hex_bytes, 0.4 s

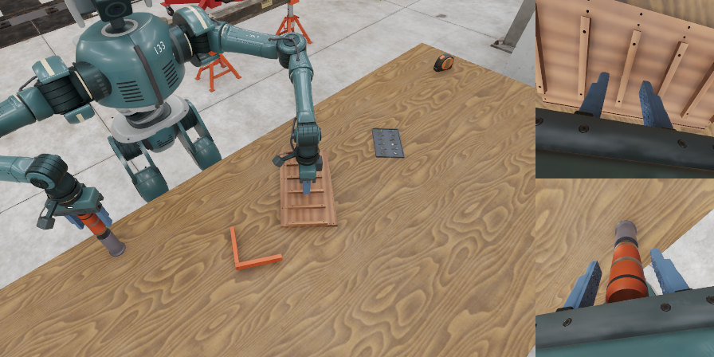R -511 700 462, 0 100 0, -100 0 -6, 64. L 64 796 638, 0 100 0, 1 0 100, 40. Base. Camera 851, -5 76 64, 100 7 0

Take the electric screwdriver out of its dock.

804802810800800800C88800800800800800800A22800800800
